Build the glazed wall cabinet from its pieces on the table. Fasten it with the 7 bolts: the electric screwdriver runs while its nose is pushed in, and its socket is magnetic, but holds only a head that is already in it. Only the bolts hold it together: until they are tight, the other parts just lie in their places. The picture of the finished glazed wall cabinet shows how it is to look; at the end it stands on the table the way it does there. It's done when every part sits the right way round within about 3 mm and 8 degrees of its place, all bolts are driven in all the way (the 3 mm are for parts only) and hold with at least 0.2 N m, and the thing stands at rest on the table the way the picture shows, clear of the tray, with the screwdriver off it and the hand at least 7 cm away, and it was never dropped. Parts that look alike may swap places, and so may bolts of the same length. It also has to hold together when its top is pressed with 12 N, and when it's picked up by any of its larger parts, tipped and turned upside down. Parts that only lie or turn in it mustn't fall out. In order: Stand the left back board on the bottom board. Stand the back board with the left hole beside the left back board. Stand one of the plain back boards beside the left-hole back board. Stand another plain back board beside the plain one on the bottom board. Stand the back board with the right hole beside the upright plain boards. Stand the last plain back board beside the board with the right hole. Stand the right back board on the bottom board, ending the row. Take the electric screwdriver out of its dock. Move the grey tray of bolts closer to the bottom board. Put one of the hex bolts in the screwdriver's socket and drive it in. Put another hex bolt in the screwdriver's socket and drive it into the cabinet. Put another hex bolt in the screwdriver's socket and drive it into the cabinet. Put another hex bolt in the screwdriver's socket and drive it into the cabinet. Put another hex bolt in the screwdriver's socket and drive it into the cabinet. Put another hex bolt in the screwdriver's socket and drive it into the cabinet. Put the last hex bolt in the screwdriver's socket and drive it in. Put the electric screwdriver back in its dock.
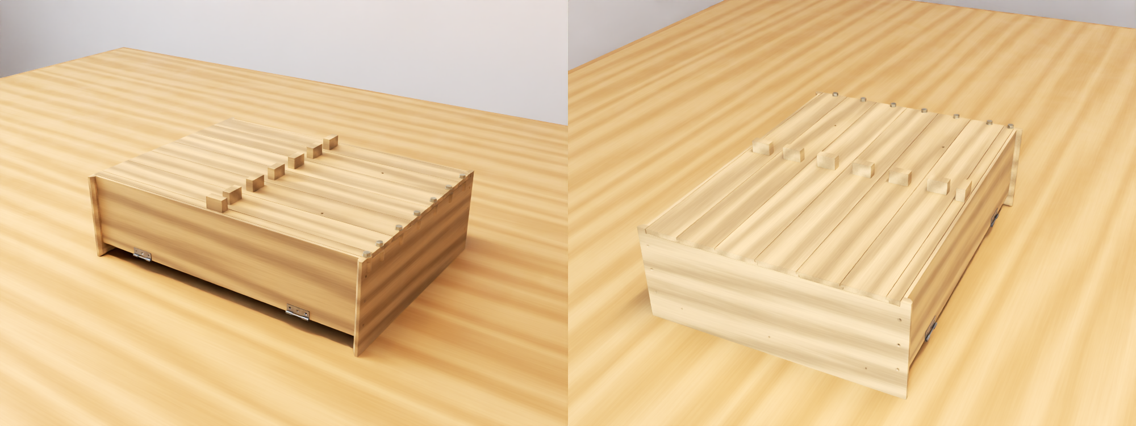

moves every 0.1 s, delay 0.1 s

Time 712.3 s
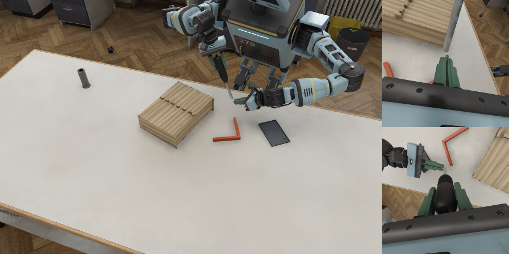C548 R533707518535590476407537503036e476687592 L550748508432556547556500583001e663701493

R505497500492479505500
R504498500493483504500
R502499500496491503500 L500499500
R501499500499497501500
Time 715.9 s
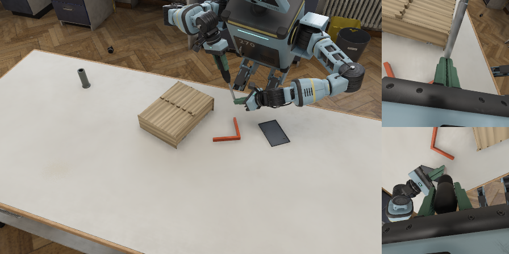C548 R535707518535591476444541572036e478683593 L550747507432556547556500583001e663701493

R500498500
R500498500500500500500
hold
hold
hold
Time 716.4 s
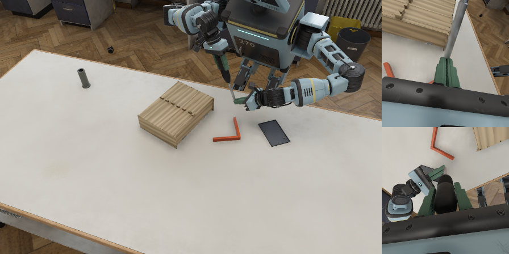C548 R535707518535591476444540572036e478683592 L550747507432556547556500583001e663701493

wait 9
L500501500500500500514
L500501500500500500507
hold
R500499501
R500498501 L501498500
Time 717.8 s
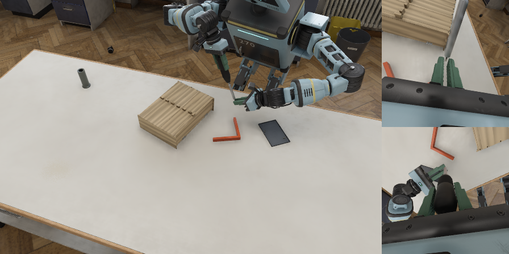C548 R535707518535591476444540572036e478683592 L550748507432556547556500583007e663702493

R498495502 L505496497
R495490503 L506493495
R488487508501498503500 L500491496499500499500
R480488513503496507500 L489491499498500497503
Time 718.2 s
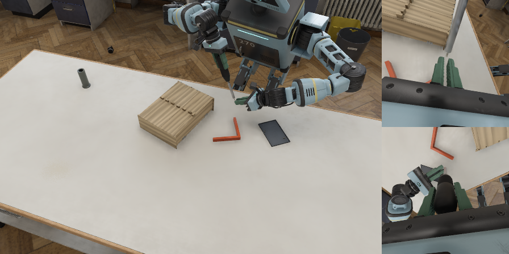C548 R534705518535591476444540572036e477682593 L552746506432556547556500583007e664701494

R473494519505494512500 L475497508497501496503
R468502523507492515500 L463503515496502495496
R466505525508490516500e496490510 L458505516496502495500e452487496
R467505524508490515500 L458504514497501495495
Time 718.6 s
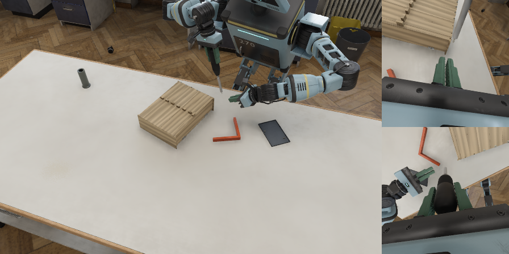C548 R523703526521597486432525569036e477678596 L542745509436562545557500582003e653697492

R473505521507492513500 L457505514497501495500
R480507516506494510500e498493508 L457506514496501496500e449492506
R488510509504496506500 L464507511497501497500
R496511504 L475508508498501498500
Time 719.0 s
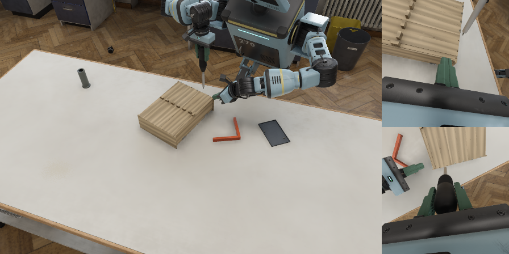C548 R511706535503600498421503561036e475675600 L523747515441568543559500581000e631693493

R500509501 L488511503499500499500
R501506501 L497512500
L501510499
R500501500 L501507500
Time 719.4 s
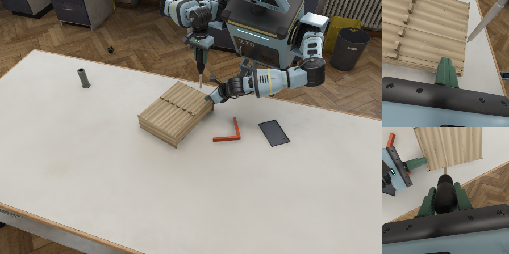C548 R510710536501600499420501560036e474676601 L516751517443571543560500580000e623695494

R500500500500500501500 L500504500
R500500500 L499503500
hold
hold
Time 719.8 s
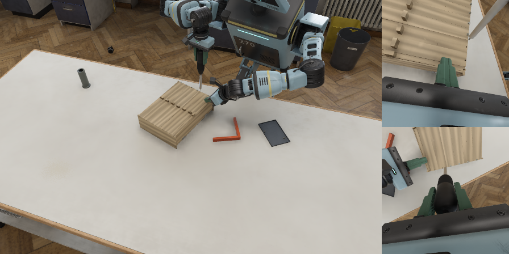C548 R510711536500600499420500560036e474677601 L516754517443570543560500580000e622696494

hold
hold
hold
hold
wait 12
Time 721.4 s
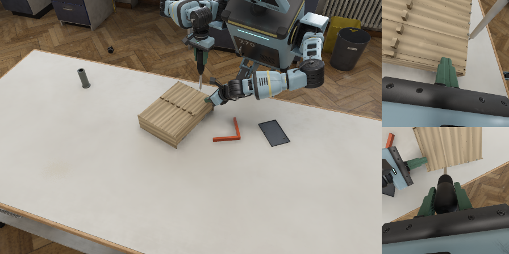C548 R510711536500600499420500560036e474677601 L516754517443570543560500580000e622696494

hold
hold
hold
hold
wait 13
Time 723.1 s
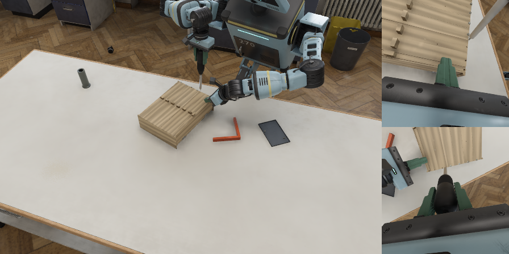C548 R510711536500600499420500560036e474677601 L516754517443570543560500580000e622696494

hold
hold
hold
hold
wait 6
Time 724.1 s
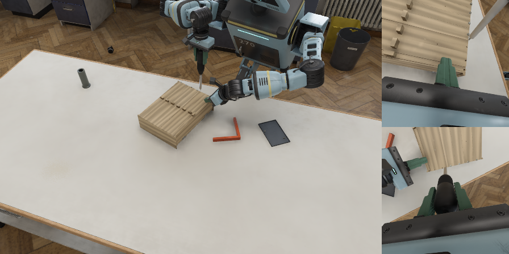C548 R510711536500600499420500560036e474677601 L516754517443570543560500580000e622696494

hold
hold
hold
hold
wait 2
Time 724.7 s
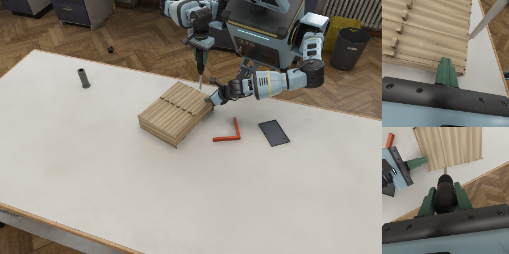C548 R510711536500600499420500560036e474677601 L516754517443570543560500580000e622696494

hold
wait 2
R501500499
R503501498
R504502497
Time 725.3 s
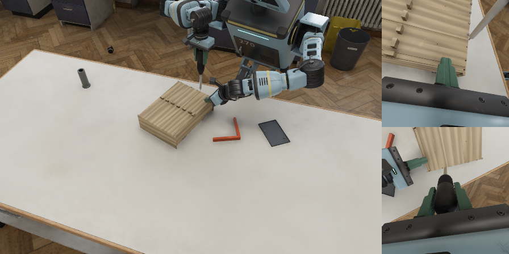C548 R510711536500600499420500560036e474677601 L516754517443570543560500580000e622696494

R504502497
R504502498
R505502498
hold
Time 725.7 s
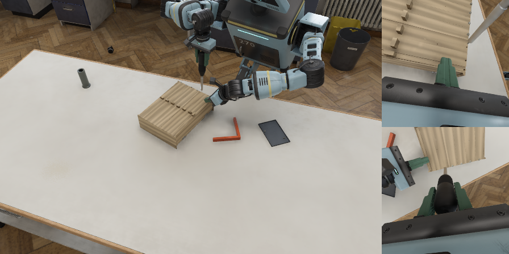C548 R512712535500600499420500560036e474677599 L516754517443570543560500580000e622696494

R501501499
hold
hold
R501499500
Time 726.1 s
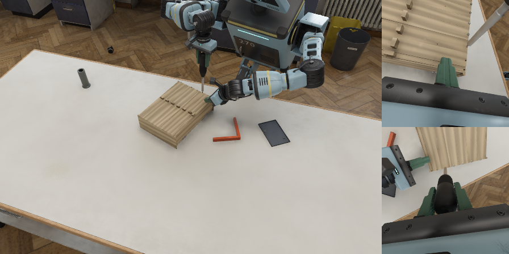C548 R513713534500600499420500560036e475678599 L516754517443570543560500580000e622696494

hold
hold
hold
R501499501
hold
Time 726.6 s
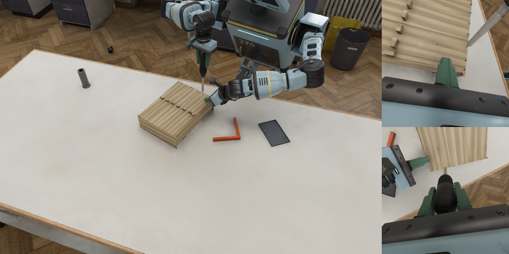C548 R513713534500600499420500560036e475678599 L516754517443570543560500580000e622696494

R500499501
R499499501
hold
R499500500
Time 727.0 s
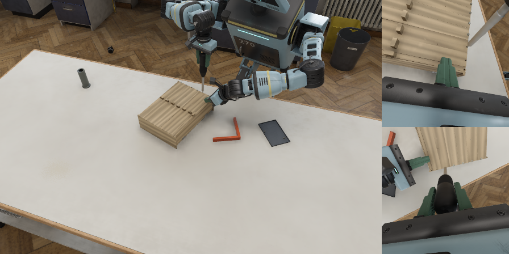C548 R513713535500600499420500560036e475678599 L516754517443570543560500580000e622696494

R500500499
hold
R502499499
R502499500
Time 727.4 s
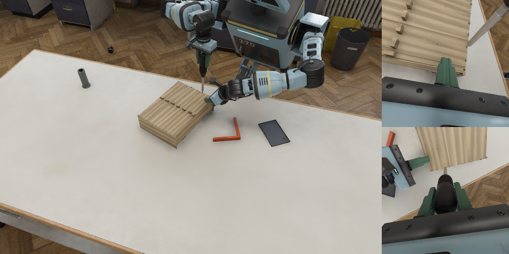C548 R513713534500600500420500560036e475678599 L516754517443570543560500580000e622696494

hold
R499499501
R498499501
hold
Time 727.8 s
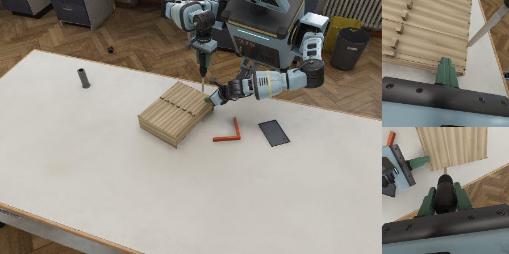C548 R513713535500600499420500560036e475678599 L516754517443570543560500580000e622696494

R500500500
hold
hold
hold
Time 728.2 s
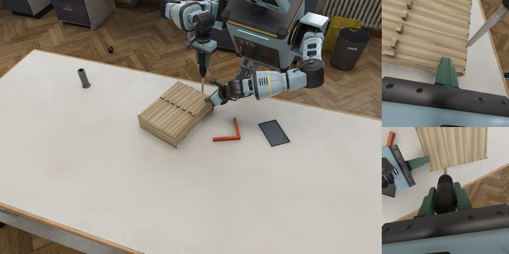C548 R513714535500600499420500560036e474678599 L516754517443570543560500580000e622696494

R500500500
hold
R501501500
hold
R500500500
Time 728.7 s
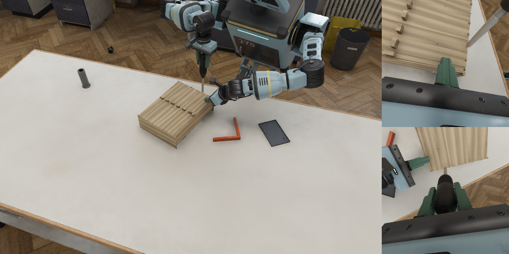C548 R513714534500600499420500560036e474678599 L516754517443570543560500580000e622696494

R500500500
hold
R500500500
hold
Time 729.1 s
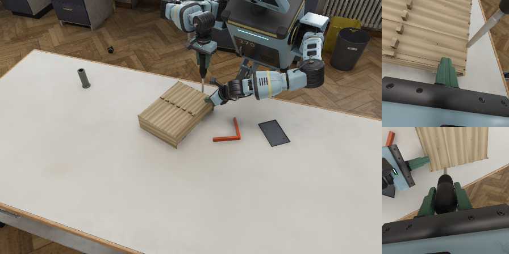C548 R513715534500600499420500560036e474679599 L516754517443570543560500580000e622696494

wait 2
R501499501
R500499501
Re500497502
R499499500
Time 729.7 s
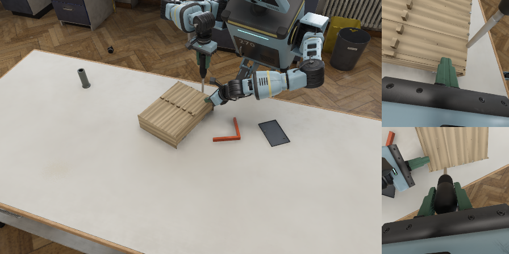C548 R513715535500600499420500560036e474679599 L516754517443570543560500580000e622696494

R499499499501500500500
hold
R501500499
hold
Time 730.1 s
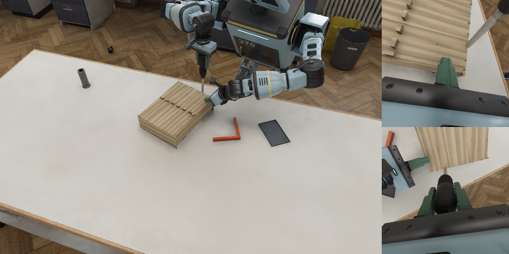C548 R513715534500600500420500560036e475678599 L516754517443570543560500580000e622696494

R502499501
R500499502
R499499502
R498500501
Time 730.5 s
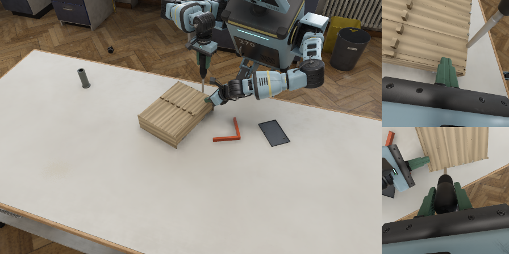C548 R513715534500600500420500560036e475678599 L516754517443570543560500580000e622696494

hold
hold
hold
R501500500
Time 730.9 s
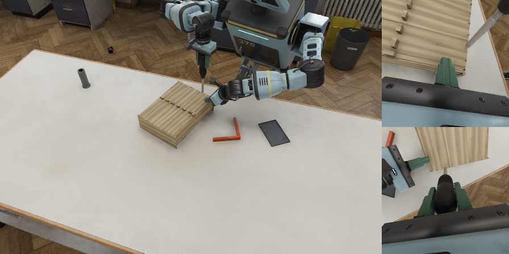C548 R513715534500600499420501560036e474678599 L516754517443570543560500580000e622696494

hold
hold
hold
R500501501
hold
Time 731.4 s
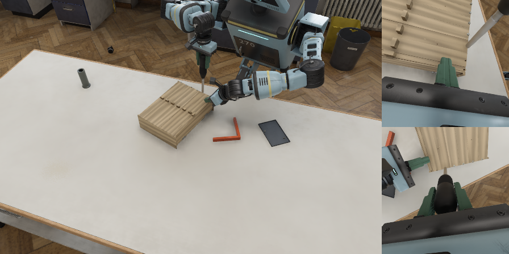C548 R513715534500600499420500560036e474678599 L516754517443570543560500580000e622696494

R500502500
hold
R500502500
R500499500
hold
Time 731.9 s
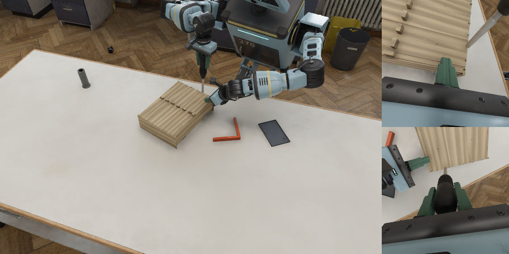C548 R513715534500600499420500560036e474678599 L516754517443570543560500580000e622696494

hold
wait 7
R500501501
R500502501
R500504500
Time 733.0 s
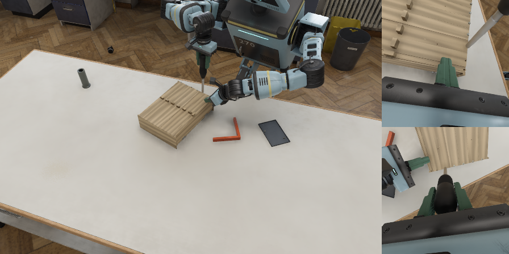C548 R513715534500600499420500560036e474678599 L516754517443570543560500580000e622696494

R500504500
R500504500
hold
R500504500
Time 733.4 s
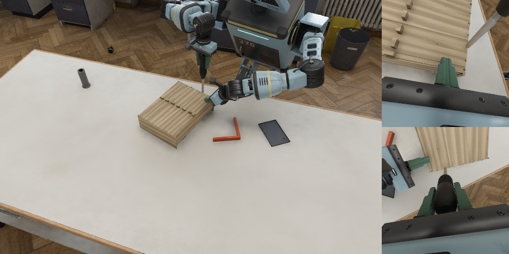C548 R513716534500600499420500560036e474679599 L516754517443570542560500580000e622696494

R500504500
R500504500
R500504500
R500505500
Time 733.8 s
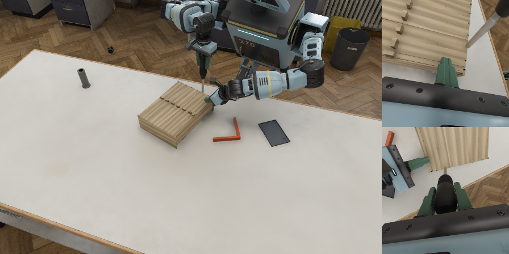C548 R513716534500600499420500560036e474679599 L516754517443570543560500580000e622696494

hold
hold
hold
hold
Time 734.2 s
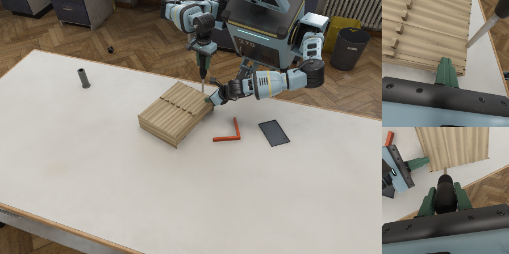C548 R513716534500600499420500560036e474679599 L516754517443570543560500580000e622696494

R500505500
hold
hold
hold
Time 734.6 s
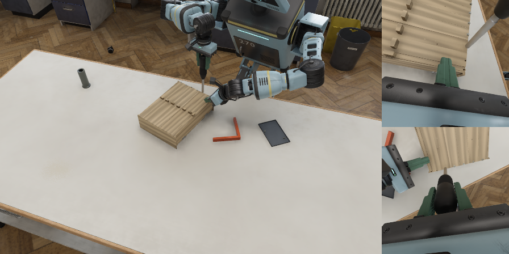C548 R513716534500600499420500560036e474679599 L516754517443570542560500580000e622696494

hold
R500505500
hold
hold
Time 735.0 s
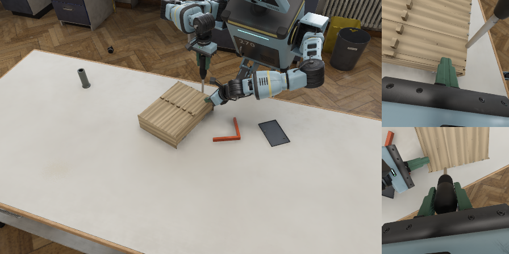C548 R513717534500600499420500560036e474679599 L516754517443570542560500580000e622696494

hold
hold
hold
R500505500
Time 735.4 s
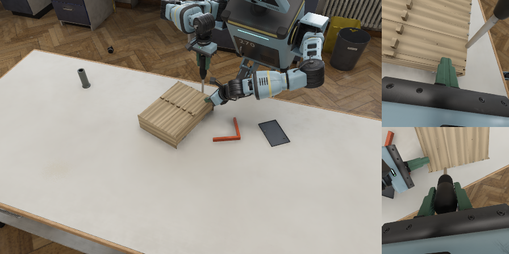C548 R513717534500600499420500560036e474679599 L516754517443570542560500580000e622696494

hold
hold
hold
R500505500
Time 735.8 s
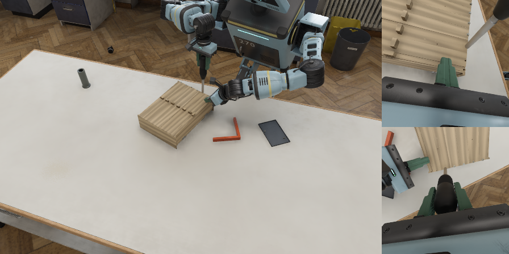C548 R513717534500600499420500560036e474679599 L516754517443570542560500580000e622696494

hold
hold
hold
hold
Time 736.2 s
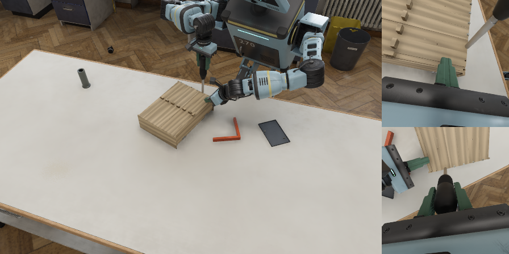C548 R513717534500600499420500560036e474679599 L516754517443570542560500580000e622696494

R500505500
hold
hold
hold
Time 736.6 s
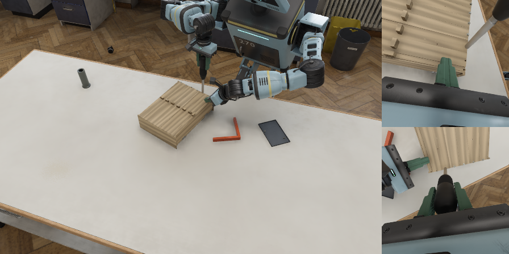C548 R513717534500600499420500560036e474679599 L516754517443570542560500580000e622696494

hold
R500505500
hold
hold
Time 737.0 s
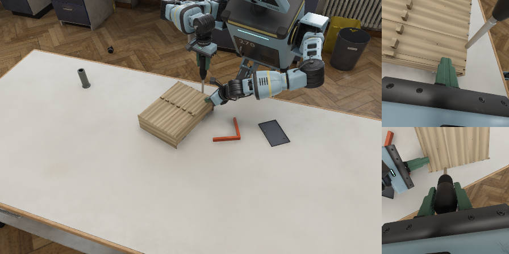C548 R513717534500600499420500560036e474679599 L516754517443570542560500580000e622696494

hold
R500505500
hold
hold
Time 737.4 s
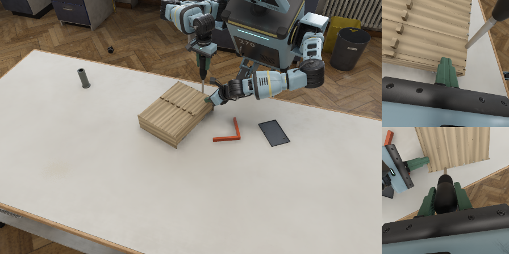C548 R513717534500600499420500560036e474679599 L516754517443570542560500580000e622696494

hold
hold
hold
hold
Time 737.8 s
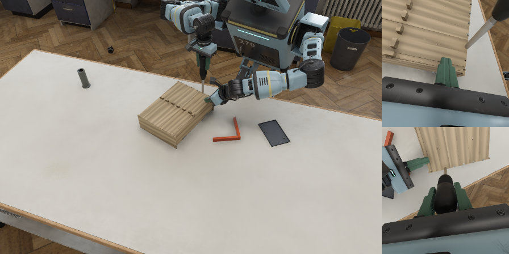C548 R513717534500600499420500560036e474679599 L516754517443570542560500580000e622696494

hold
hold
hold
hold
